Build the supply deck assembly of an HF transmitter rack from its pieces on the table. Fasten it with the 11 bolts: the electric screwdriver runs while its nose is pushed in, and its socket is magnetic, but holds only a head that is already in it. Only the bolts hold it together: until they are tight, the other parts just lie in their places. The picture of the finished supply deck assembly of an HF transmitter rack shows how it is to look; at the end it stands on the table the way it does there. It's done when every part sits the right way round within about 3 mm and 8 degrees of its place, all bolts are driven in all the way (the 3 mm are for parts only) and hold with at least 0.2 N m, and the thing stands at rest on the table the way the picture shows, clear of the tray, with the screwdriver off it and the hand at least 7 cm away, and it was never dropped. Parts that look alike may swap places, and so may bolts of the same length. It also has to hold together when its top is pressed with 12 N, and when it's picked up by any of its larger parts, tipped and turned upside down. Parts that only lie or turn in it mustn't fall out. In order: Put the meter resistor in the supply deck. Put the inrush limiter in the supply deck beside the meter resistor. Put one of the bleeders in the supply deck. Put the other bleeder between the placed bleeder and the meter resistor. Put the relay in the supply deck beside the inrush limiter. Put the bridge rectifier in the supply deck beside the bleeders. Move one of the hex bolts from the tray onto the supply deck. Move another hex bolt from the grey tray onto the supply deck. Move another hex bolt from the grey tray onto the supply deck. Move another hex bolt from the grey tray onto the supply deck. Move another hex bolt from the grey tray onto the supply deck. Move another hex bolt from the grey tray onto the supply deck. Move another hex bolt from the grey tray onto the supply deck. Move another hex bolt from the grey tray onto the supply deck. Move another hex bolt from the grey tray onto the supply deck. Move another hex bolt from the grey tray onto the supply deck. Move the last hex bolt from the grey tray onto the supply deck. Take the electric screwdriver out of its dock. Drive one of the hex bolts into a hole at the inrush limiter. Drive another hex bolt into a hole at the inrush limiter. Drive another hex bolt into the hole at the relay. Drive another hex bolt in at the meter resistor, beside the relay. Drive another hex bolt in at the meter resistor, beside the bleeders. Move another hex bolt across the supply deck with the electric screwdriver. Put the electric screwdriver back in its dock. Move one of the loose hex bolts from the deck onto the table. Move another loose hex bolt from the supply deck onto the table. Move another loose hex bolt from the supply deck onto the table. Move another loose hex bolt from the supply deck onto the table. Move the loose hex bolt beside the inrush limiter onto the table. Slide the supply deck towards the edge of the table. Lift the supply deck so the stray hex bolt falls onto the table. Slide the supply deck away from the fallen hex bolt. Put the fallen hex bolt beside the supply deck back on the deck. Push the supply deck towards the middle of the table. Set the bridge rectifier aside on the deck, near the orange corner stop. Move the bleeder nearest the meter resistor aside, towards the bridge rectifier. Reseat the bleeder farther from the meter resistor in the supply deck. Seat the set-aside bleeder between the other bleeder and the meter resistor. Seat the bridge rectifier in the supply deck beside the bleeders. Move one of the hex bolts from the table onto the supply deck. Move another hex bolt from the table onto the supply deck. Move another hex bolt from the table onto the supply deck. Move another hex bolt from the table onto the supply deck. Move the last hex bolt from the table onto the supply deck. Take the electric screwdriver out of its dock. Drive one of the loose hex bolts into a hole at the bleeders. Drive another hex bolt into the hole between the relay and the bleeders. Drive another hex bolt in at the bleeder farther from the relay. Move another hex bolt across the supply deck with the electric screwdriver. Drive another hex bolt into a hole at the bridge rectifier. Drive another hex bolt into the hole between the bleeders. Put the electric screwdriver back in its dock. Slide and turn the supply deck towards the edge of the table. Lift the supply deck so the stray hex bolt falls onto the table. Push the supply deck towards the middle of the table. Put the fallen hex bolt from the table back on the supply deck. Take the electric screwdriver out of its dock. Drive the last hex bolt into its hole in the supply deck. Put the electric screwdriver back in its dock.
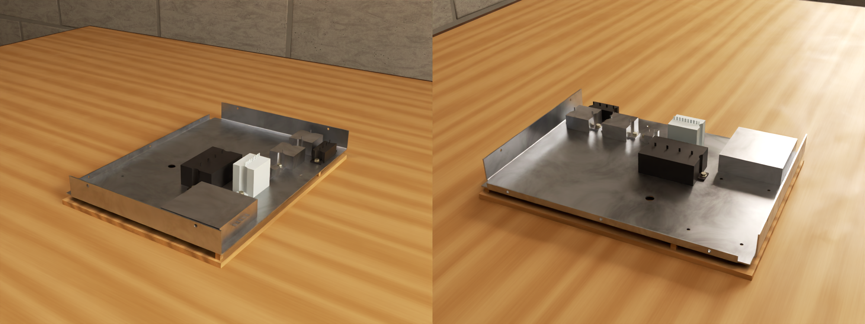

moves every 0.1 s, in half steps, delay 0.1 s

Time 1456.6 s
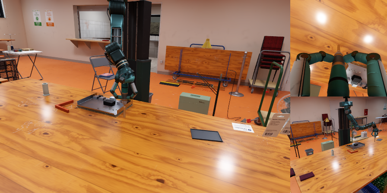C520 R480582459500600500415500552024t500479635i518511634m484509634e459541532

Ri485489487m513494491
Ri485489487m513494491
Ri485488486m513494491
Ri485488486m513494491
Ri485488486m513494491
R500500500i485488486m513494491
Ri485488486m513494491e500486503
Ri485488486m513494491e499476506
